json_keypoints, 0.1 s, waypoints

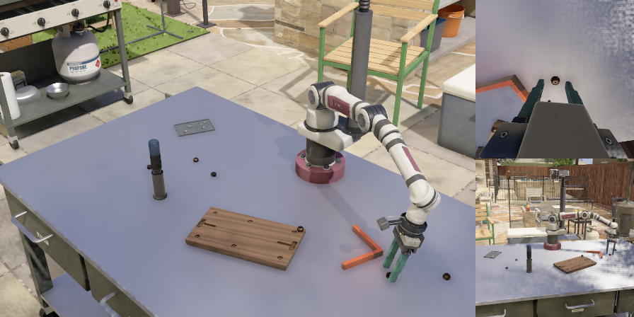R 280 472 21, 20 -17 -97, 64 76 0, 44. Camera 1370 1070 1114, -58 -63 -52, -72 69 -3
{"arm": {"points": [256.5, 491.6, 137.1, 259.7, 447.3, 21.2, 300.7, 496.0, 21.2]}}

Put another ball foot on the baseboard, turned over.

{"arm": {"points": [257.3, 492.2, 130.1, 260.5, 448.0, 14.1, 301.5, 496.7, 14.2]}}
